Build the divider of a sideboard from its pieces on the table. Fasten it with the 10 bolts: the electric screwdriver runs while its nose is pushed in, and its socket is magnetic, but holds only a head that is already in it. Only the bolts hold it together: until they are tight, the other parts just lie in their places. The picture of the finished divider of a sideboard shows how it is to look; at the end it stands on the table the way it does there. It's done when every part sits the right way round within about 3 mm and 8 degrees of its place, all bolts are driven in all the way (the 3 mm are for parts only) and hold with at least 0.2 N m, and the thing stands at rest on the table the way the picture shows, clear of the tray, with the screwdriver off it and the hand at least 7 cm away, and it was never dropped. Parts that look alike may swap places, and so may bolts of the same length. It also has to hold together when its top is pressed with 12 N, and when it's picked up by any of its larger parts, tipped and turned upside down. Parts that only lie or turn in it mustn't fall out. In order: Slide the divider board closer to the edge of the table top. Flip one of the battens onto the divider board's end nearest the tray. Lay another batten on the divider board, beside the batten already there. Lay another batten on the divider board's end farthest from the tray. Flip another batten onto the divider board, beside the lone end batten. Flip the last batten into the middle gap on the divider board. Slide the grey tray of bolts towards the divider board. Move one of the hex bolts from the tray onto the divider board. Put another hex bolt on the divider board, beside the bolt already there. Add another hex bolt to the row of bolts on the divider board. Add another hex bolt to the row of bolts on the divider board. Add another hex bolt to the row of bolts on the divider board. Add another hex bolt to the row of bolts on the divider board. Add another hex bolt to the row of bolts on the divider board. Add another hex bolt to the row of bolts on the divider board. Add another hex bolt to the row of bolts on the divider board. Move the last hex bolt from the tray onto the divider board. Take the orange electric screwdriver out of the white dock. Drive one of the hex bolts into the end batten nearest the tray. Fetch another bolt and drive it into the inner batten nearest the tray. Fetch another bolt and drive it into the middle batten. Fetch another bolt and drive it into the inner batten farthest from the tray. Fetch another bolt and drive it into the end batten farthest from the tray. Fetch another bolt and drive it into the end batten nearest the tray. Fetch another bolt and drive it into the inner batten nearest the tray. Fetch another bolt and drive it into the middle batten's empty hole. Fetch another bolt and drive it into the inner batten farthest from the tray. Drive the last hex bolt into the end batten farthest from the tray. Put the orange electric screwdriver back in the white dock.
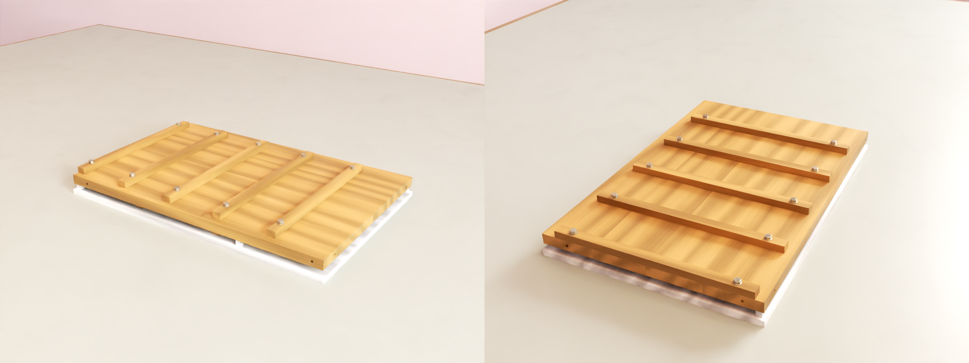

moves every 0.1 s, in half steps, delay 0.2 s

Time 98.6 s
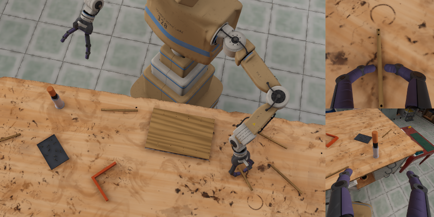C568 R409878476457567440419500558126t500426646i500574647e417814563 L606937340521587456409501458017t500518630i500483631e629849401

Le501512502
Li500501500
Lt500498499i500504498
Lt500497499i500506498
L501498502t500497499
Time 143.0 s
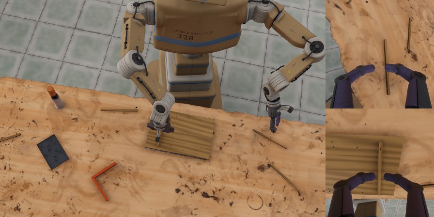C568 R509920389503600505402501520017t500483630i500516631e479827428 L649923391526580446450463421020t500519630i500482631e672840453

L497504490517504507500t500499500
L494504488523504511500
L494504483527504513500
L495506480529506512500
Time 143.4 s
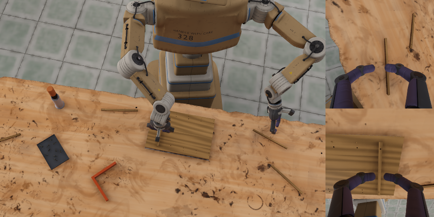C568 R509920389503600505402501520017t500483630i500516631e479827428 L648924390522585453450468419020t500519630i500482631e671839452

L493508481530506511500i500501500
L493510481530504511500
L493510481529504512500
L496510484529504512500
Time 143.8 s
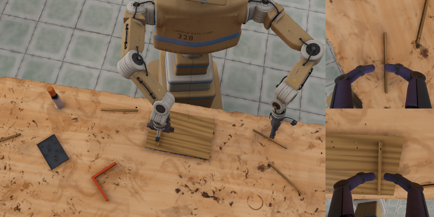C568 R509920389503600505402501520017t500483630i500516631e479827428 L647927386513595472450482416019t500518630i500482631e665839448

L499510485526504512500
L500518491522502509500
L499518494514502506500
L495510494
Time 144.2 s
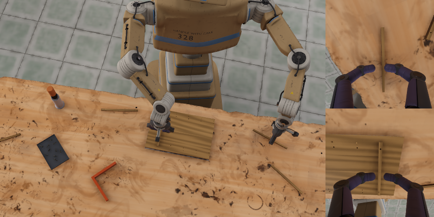C568 R509920389503600505402501520017t500483630i500516631e479827428 L646931383503600494448496415018t500518630i500483631e650841439

L494508496
L498512505
L499508507
hold
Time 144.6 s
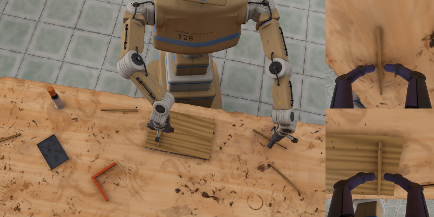C568 R509920389503600505402502520017t500483630i500516631e479827428 L645935381500600501447501415018t500518630i500483631e634849434

hold
hold
hold
hold
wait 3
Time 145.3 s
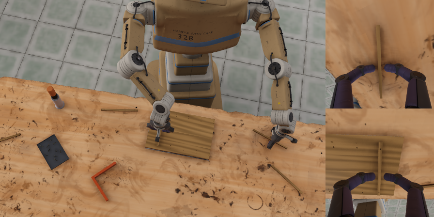C568 R509920389503600505402502520017t500483630i500516631e479827428 L645936381500600501447500415018t500518630i500483631e634850434

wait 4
L496496506
L496498504
L496498504
L496498506
hold
L499498507
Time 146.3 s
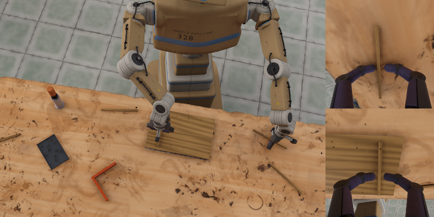C568 R509920389503600505402502520017t500483630i500516631e479827428 L645936380500600501447500415018t500518630i500483631e633851434

L499500507
hold
hold
hold
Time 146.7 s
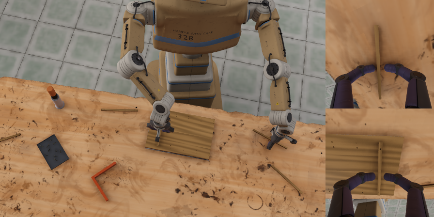C568 R509920389503600505402502520017t500483630i500516631e479827428 L645937380500600501447501415018t500518630i500483631e633851434

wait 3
Le521480501
hold
L500498509
hold
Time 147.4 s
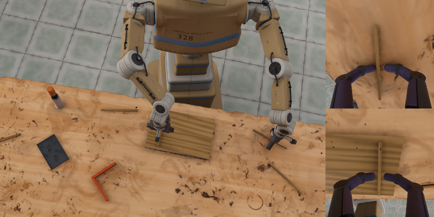C568 R509920389503600505402502520017t500483630i500516631e479827428 L645937380500600501447501415018t500518630i500483631e635849435

hold
L497498508
hold
L499498507
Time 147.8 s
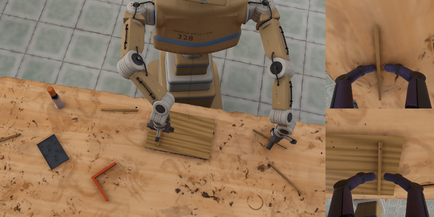C568 R509920389503600505402502520017t500483630i500516631e478827428 L645937380500600500447500415018t500518630i500483631e636848435

hold
hold
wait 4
Le503494501
hold
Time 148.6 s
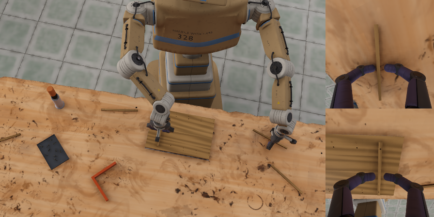C568 R509920389503600505402502520017t500483630i500516631e479827428 L645937380500600500447500415018t500518630i500483631e636848435

L499498507t500498499i500504498
Lt500497498i500506497
hold
Lt500498499i500504499
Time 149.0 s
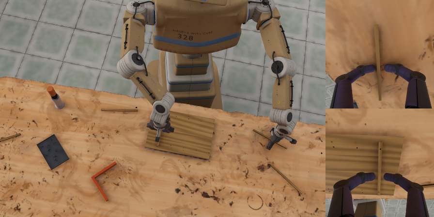C568 R509920389503600505402502520017t500483630i500516631e479827428 L645937380500600500447500415017t500517630i500484630e637847435

Lt500498500
Li500501501
L498498505t500498500i500502500
Lt500498500i500502500
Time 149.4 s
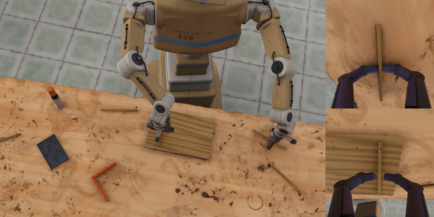C568 R509920389503600505402502520017t500483630i500516631e479827428 L645938380500600500447500415008t500514628i500489628e637847435

Lt500497500i500503500
hold
L499498507i500503499
Lt500498500i500504499
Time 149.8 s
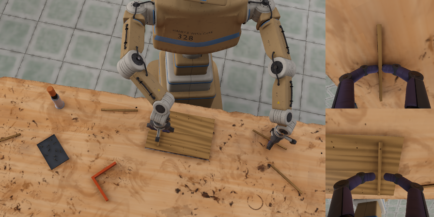C568 R509920389503600505402502520017t500483630i500516631e479827428 L645938380500600500447500415005t500512628i500490629e637847435

hold
hold
L499498507t500497499i500504498
hold
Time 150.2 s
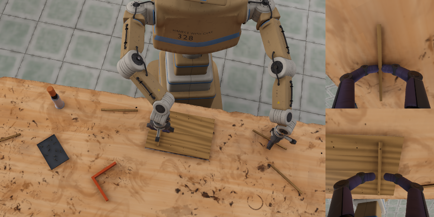C568 R509920389503600505402502520017t500483630i500516631e479827428 L645938380500600500447500415003t500511629i500491629e637847435

hold
hold
hold
hold
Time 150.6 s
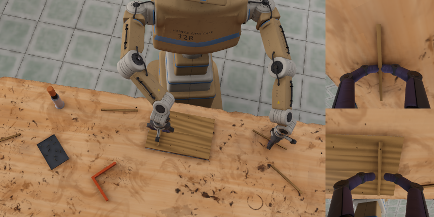C568 R509920389503600505402502520017t500483630i500516631e479827428 L645938380500600500447500415003t500511629i500491629e637847435

Le504490500
hold
Lt500498500
hold
hold
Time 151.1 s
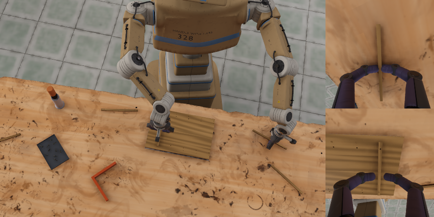C568 R509920389503600505402502520017t500483630i500516631e479827428 L645938380500600500447500415003t500511629i500491629e638845435

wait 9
R499496503 L498496505
R504494503499500498500 L499492507
R509492504496500496500 L499482507i500505498e493504499
R512490505495500494500i500501500 L501472506
R513486504495498491500 L495462507501496502500t500497499e492494497
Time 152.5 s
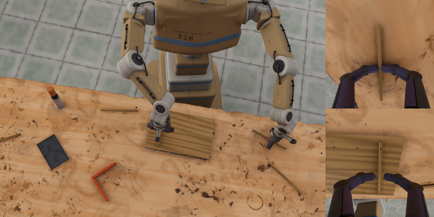C568 R509920389503600505402502520017t500483630i500516631e478827428 L644937380500600501447500415003t500511629i500491629e638844435

R517484503495498489500 L486456507502492504500e490492498
R518484504492500488500 L474458511500484504500e492490497
R518484504492500488500 L464466514501476506500
R516484505494498488500 L457476517505470509500
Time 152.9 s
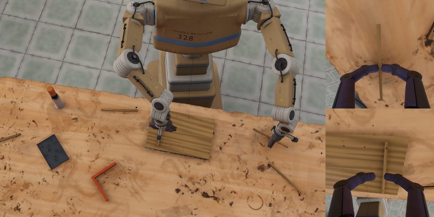C568 R513917389509600501402509519017t500483630i500517631e474826429 L643931380499600501450500414003t500511629i500491630e639841435

R517488507495498489500 L453486517505466511500
R518484504493500490500 L448484517504464512500e511492504
R521482505492500488500 L448484522504466512500
R521482505494498488500 L450482521504466512500
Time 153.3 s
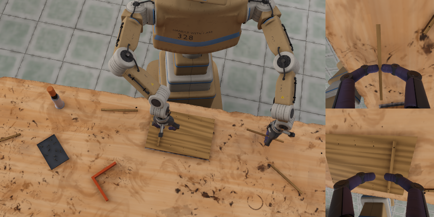C568 R517914389517598496403518517017t500483630i500517631e469824430 L634925382492600501469499405003t500510629i500491630e639839435

R520484503494498488500 L449482519506464512500
R518488504495498489500 L449484519506464512500e505496502
R518486504493500490500t500499501i500501500 L449484519506466512500
R519486506492500488500 L449482519509466513500
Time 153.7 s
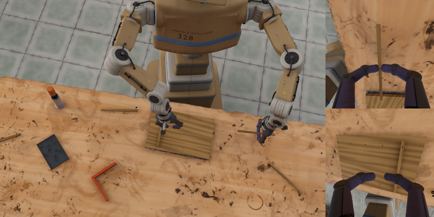C568 R522911389526596491405527515018t500483630i500517631e465824431 L623922385484599501496500400003t500510629i500491630e644837437

R517490507494500488500t500499500 L450484516509466513500e503500501
R518484504494498488500 L451482514509464513500
R516482505493498490500 L452482515509464513500
R516484505492498488500 L449484515509466513500
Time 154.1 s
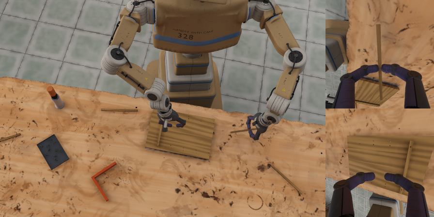C568 R526909390533593486407535514019t500482630i500518631e461824432 L612919388475597501521507403003t500510630i500491630e647836438

R519486506494500488500 L447488515512468514500
R521486505494500488500 L447486515512468514500
R521484505493498490500 L451486514512466514500
R520484503493498490500 L454484515512466514500
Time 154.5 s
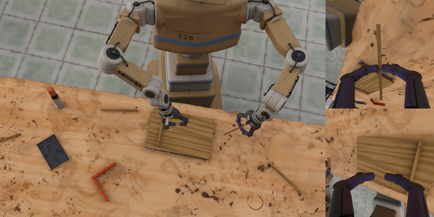C568 R530906390541589481411543511020t500482630i500518631e457825433 L601916391466594500545517412003t500510630i500491630e649838438

R522484504492498488500 L454484515514468515500
R521484505492500488500 L452486515514468515500
R517484507494500488500 L452486515516468514500
R519484506494498488500 L451484518516470514500
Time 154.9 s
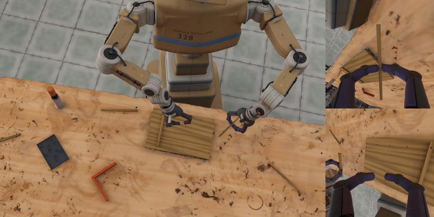C568 R535903391548585477414551507020t500482630i500518631e455826434 L590913393456590499563530428003t500510630i500491630e650842439

R520484503493498490500 L450484516516472514500
R520486503493500490500 L450486516517470516500
R517486503494500488500 L452486515517470516500
R519486502494498488500 L450486516519470515500
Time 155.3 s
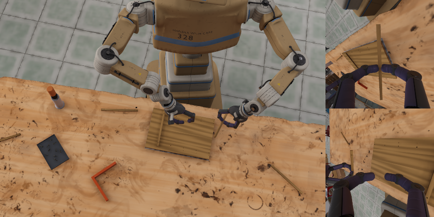C568 R539899391555579473419558504020t500482630i500518631e453828434 L579910396448585499574544449003t500510630i500491630e650846439

R520486503493498490500 L450484516519472515500
R522486504493498490500 L451484514520474517500
R524486503492500488500 L454484515520474517500
R522486504492500488500 L458486514521476514500e493518499
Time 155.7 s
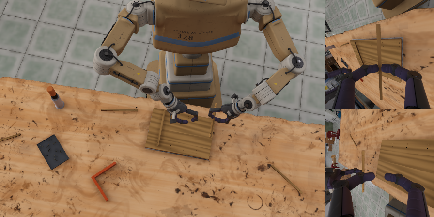C568 R544897391561573470423564500020t500482630i500518631e452830434 L567907399439579497577558473003t500510630i500491630e649851439

R516488505495498491500 L462488513518480513500
R511490504496498493500 L471492510513484512500
R508490503 L481492507508490507500
L494494505504496503500
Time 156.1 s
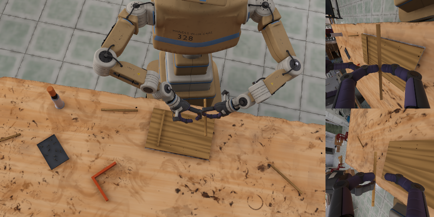C568 R548894392567567467428570496020t500482630i500518631e451833434 L558905402432573497573568496003t500510630i500491630e647856439

hold
hold
hold
L499498503
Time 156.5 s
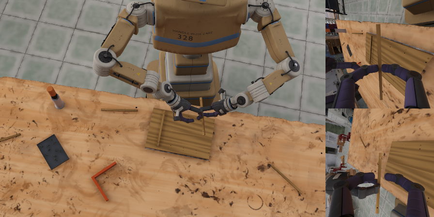C568 R549893392568565467430571495020t500482630i500518631e451833434 L555904402429571497571571502003t500510630i500491630e647857439

B500501500
B502509499
B505523499
R508498503 B507533498
R510498502498500501500 B508535498
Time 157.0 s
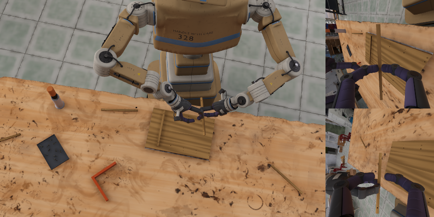C568 R551893391568565467430571496020t500482630i500518631e452833434 L557904402430571497571570502003t500510630i500491630e648857438

B506525499
hold
hold
R491496505
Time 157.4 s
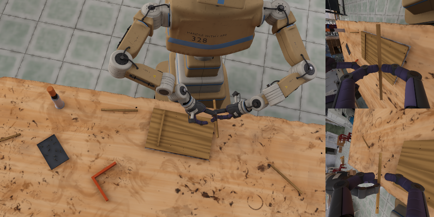C568 R565894389568565466429571495020t500482630i500518631e465833432 L571904399429570497570571502003t500510630i500491630e661857436

hold
hold
hold
hold
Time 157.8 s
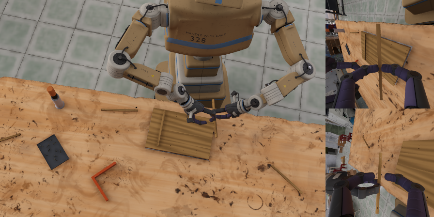C568 R564893389568565466430571495020t500482630i500518631e466833432 L570904400429571497571571502003t500510630i500491630e661857436

hold
hold
hold
hold
hold
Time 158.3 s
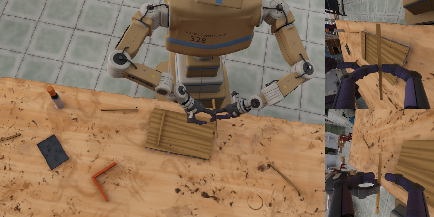C568 R564893389568565466430571495020t500482630i500518631e466833432 L569904400429571497571571502003t500510630i500491630e661857436

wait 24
R502498504503498501500
R504502504504494500500
R508506507511490499500
R512512510518486500500
R518516509521482503500 Li500506497
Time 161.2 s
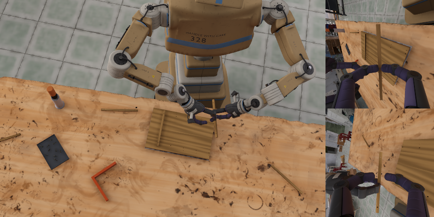C568 R564894389569566468430571495020t500482630i500518631e466833432 L569904400429571497571571502003t500510630i500491630e661857436

R522516512523478502500
R522514512521480501500
R520512508518484500500 Li500505497
R516512505512490501500
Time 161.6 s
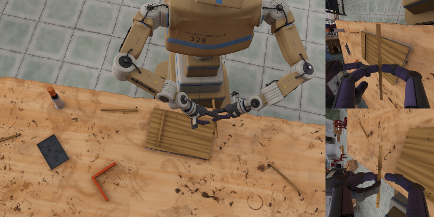C568 R568898391571569488430571497020t500482630i500518631e472835429 L569904400429571497571571502002t500510630i500491630e661857436

R513514504504496500500
R513512504502498499500
R508508503
R505504502
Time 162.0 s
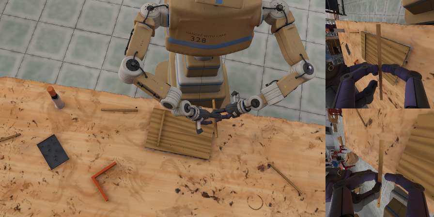C568 R572901393571570501430571498020t500482630i500518631e478837427 L569904400429571497571571502002t500511630i500491630e661857436

R504502503
hold
hold
hold
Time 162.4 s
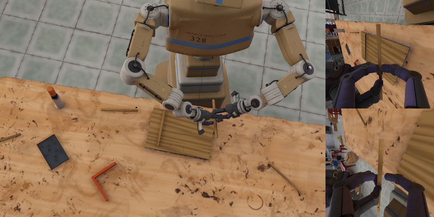C568 R573903393572570501430572498020t500482630i500518631e479838427 L569904400429571497571571502002t500511630i500491630e661857436

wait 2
Rt500501500i500499499
Rt500503499i500496498
Ri500495498
hold
Rt500502499i500497499
hold
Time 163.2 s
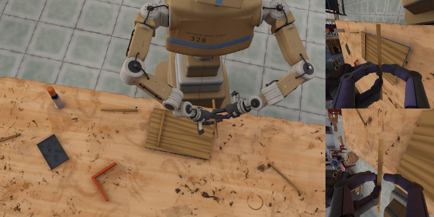C568 R573903393572570501430572498014t500484629i500514629e479838427 L569904400429571497571571502002t500511630i500491630e661857436

hold
Rt500502500i500498500
hold
Ri500498500
Rt500502500i500498500
